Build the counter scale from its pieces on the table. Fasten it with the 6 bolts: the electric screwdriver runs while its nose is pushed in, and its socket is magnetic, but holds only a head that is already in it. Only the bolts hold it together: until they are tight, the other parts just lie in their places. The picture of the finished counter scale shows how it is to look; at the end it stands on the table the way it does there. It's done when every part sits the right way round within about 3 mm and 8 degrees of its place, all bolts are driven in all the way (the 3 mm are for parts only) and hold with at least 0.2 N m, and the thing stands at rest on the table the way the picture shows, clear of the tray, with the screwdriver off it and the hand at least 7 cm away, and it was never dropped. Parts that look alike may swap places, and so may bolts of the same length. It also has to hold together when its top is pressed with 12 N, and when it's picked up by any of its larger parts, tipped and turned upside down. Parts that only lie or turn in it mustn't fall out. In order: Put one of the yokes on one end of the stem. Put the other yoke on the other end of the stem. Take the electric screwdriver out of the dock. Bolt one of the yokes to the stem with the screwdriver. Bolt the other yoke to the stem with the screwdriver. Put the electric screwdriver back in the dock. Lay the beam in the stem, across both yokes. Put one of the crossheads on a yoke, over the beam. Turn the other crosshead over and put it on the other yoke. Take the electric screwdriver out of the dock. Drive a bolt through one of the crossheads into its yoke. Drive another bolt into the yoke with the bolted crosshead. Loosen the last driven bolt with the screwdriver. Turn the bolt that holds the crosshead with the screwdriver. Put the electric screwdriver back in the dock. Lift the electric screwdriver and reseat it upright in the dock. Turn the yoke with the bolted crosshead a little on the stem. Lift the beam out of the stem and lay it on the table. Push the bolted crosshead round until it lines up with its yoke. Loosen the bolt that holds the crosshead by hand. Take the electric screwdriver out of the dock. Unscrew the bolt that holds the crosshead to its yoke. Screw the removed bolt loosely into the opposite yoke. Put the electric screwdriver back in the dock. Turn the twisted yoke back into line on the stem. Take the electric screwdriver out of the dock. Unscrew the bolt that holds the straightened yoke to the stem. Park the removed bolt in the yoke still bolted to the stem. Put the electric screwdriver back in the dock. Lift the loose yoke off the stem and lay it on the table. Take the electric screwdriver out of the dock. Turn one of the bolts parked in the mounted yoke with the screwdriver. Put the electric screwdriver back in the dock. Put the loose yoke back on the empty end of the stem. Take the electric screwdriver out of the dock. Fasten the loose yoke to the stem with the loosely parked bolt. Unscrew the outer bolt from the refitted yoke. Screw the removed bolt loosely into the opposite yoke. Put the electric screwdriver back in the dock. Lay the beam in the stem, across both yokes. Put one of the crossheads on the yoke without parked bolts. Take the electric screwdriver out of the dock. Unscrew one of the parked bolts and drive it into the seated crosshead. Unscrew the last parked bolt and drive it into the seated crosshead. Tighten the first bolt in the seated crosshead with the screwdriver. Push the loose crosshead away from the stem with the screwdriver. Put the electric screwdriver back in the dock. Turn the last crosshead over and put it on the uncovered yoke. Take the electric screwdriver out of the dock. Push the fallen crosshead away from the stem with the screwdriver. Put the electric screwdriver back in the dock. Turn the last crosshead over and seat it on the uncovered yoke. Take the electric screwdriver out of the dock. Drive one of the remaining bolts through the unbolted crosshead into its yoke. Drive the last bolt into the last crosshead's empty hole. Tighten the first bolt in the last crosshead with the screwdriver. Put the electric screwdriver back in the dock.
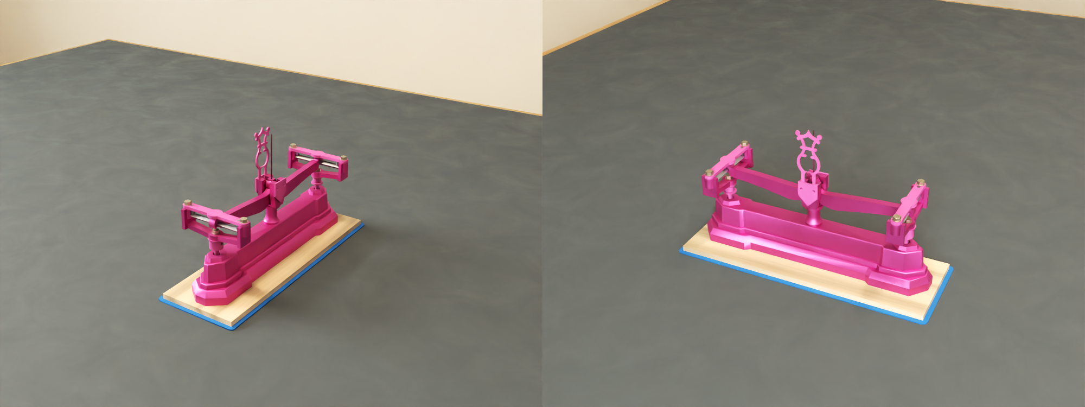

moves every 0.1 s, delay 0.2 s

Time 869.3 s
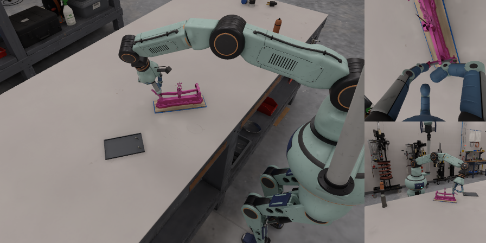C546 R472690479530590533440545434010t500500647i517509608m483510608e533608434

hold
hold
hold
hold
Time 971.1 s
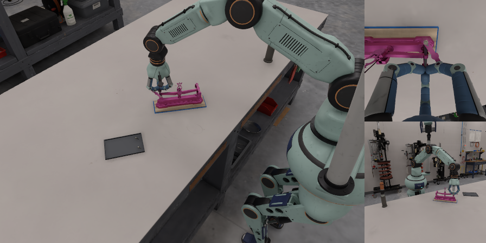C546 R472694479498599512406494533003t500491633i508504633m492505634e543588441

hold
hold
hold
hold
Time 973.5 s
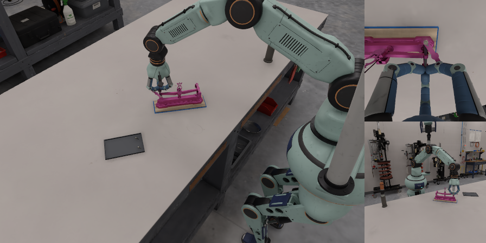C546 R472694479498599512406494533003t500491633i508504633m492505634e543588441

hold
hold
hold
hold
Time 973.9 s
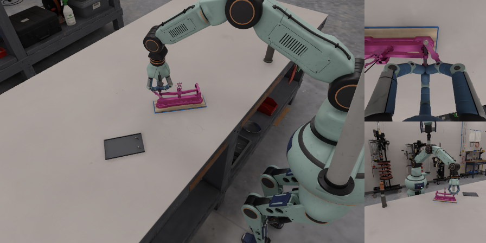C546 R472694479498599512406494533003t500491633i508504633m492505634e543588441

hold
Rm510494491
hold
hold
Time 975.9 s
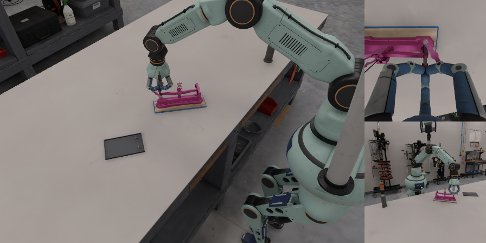C546 R472694479498599512406494533000t500491631i507504630m493503630e543588441

hold
hold
Rm499501501
Ri501500501
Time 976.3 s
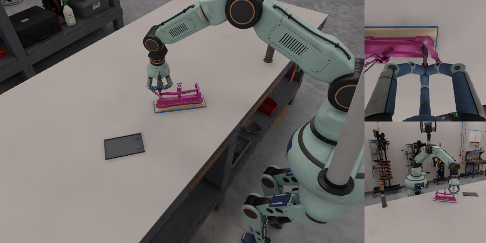C546 R472694479498599512406494533003t500490632i508505632m492504632e543588441

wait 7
R500501500
R500502500
hold
hold
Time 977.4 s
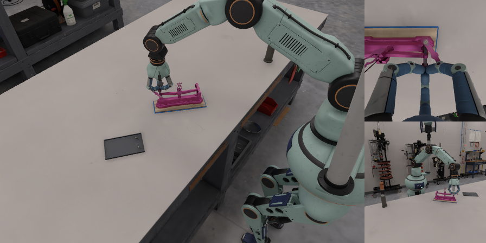C546 R472694479498599512406494533004t500490632i509505633m491505632e543588441

R500502501
hold
R500500500
hold
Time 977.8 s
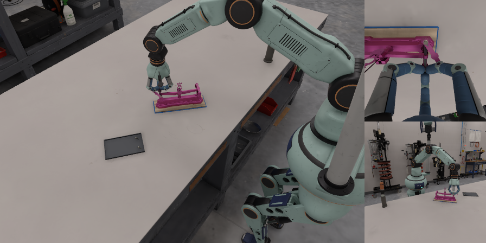C546 R472694479498599512406494533004t500490632i508505632m491505632e543589441

hold
hold
hold
hold
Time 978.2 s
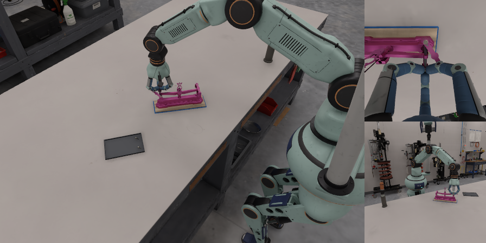C546 R472694479498599512406494533004t500490632i509505632m491505632e543589441

hold
hold
hold
Rt500501500i499500500m501500500
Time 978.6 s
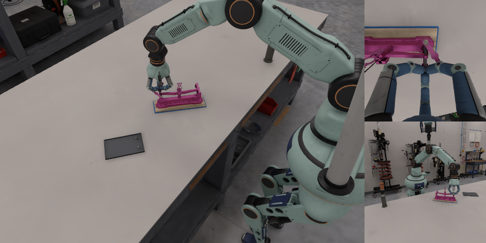C546 R472694479498599512406494533004t500490632i509505632m491505632e543589441

Rt500505500i496498500m504498500
Rt500502500
Rt500500499i499499499m501500499
Rt500502497i496498496m503498496
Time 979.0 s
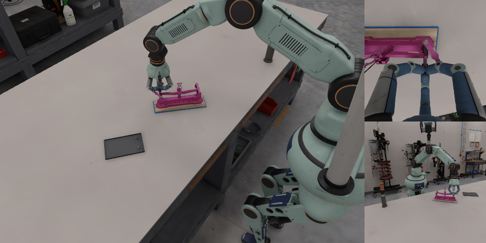C546 R472694479498599512406494533002t500491633i508505633m492504633e543588441

Rt500505496i494497494m506497494
Rt500506496i493496494m507496494
Rm507496495
hold
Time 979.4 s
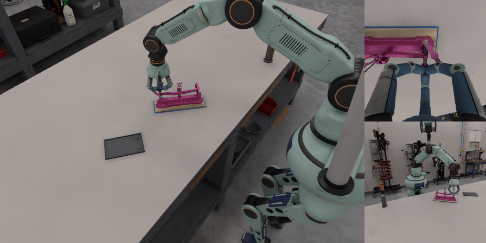C546 R472694479498599512406494533001t500491632i507504632m493504632e543589441

Ri494496495
hold
hold
hold
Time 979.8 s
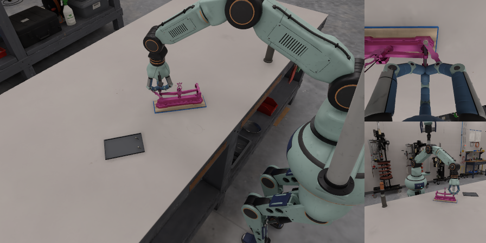C546 R472694479498599512406494533001t500491632i507504632m493504632e543589441

hold
hold
hold
hold
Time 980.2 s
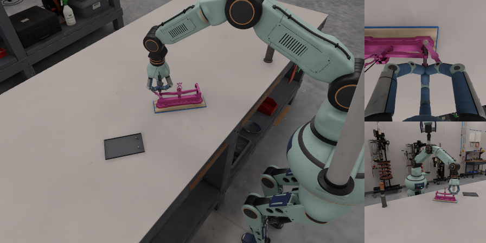C546 R472694479498599512406494533001t500491632i507504632m493504632e543589441

hold
hold
hold
hold
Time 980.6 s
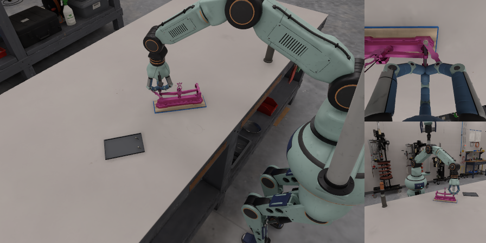C546 R472694479498599512406494533001t500491632i507504632m493504632e543589441

hold
hold
hold
Ri494496496
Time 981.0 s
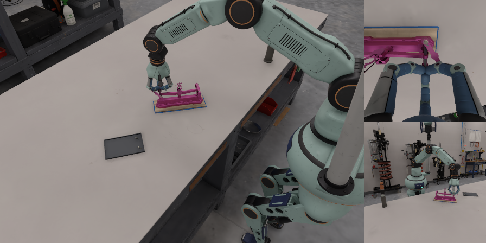C546 R472694479498599512406494533001t500491632i507504632m493504632e543589441

hold
hold
hold
hold
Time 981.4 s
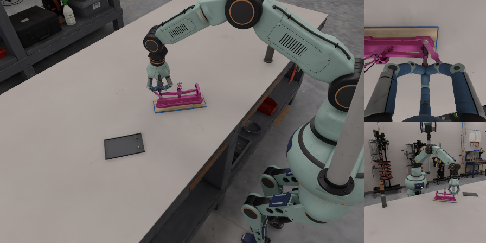C546 R472694479498599512406494533001t500491632i507504632m493504632e543588441

hold
hold
hold
hold
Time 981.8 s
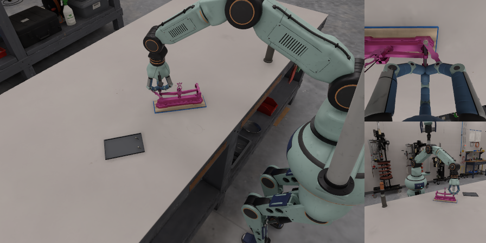C546 R472694479498599512406494533001t500491632i507504632m493504632e543588441

hold
hold
hold
hold
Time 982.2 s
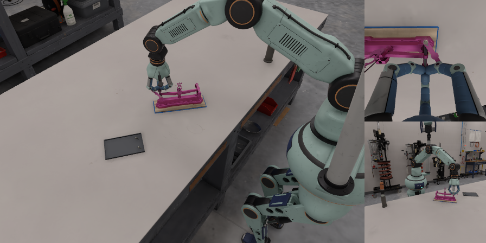C546 R472694479498599512406494533001t500491632i507504632m493504632e543588441

hold
hold
hold
hold
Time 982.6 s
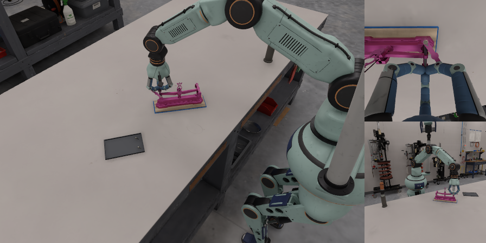C546 R472694479498599512406494533001t500491632i507504632m493504632e543588441

Ri494497496
hold
hold
hold
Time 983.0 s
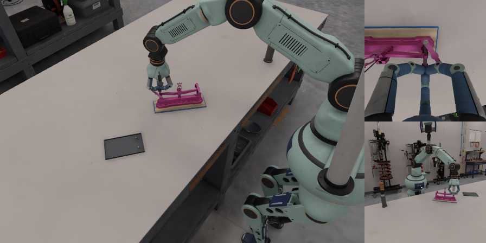C546 R472694479498599512406494533001t500491632i507504632m493504632e543588441

hold
hold
hold
hold
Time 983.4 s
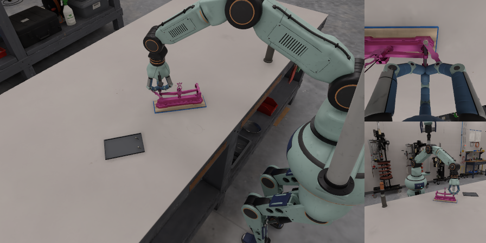C546 R472694479498599512406494533001t500491632i507504632m493504632e543588441

R500501501496500499500
R500502501490500498500
R500502501491500498500
R500502501
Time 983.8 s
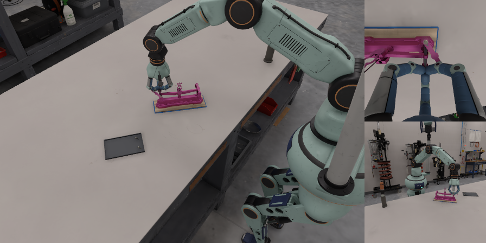C546 R472694479498600509406495533001t500491632i507504632m493504632e543589442

R500503500
hold
hold
R500502500m506495496
